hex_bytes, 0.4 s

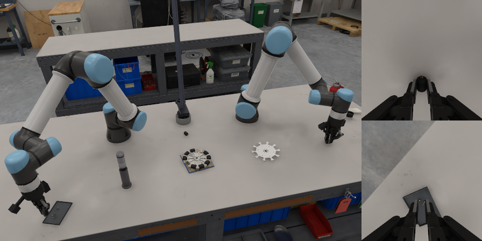R -600 882 676, 0 100 0, -83 1 56, 13. L 803 923 1146, 0 100 0, -27 0 96, 20. Camera 958, -2 56 83, 100 4 0

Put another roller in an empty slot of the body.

800800800800800800D7F85080F73180C7FE80EFF3
